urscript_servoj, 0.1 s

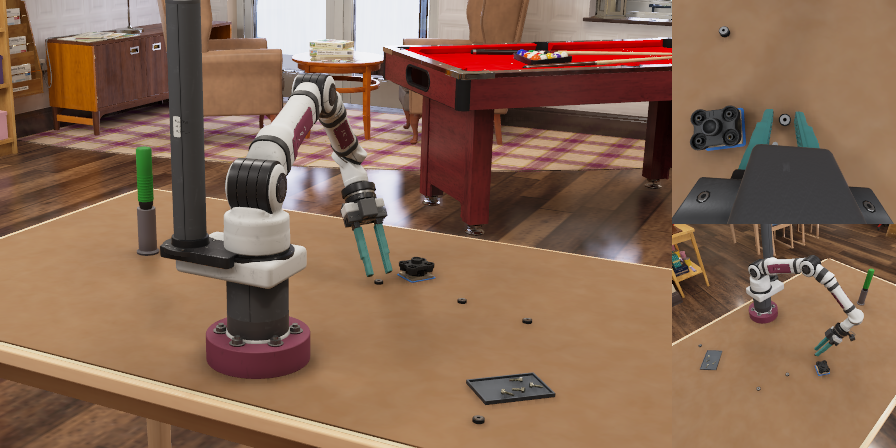R joints -10 65 66 -51 93 130, 421 -17 30, -35 -46 -82, -71 70 -8, 27. Camera -1351 -843 701, 85 44 -28, 46 -89 1
servoj([-0.1827, 1.1310, 1.1568, -0.8834, 1.6165, 2.2628])
rq_move(168)

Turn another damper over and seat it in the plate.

servoj([-0.1367, 1.0399, 1.2796, -0.7446, 1.4388, 2.3698])
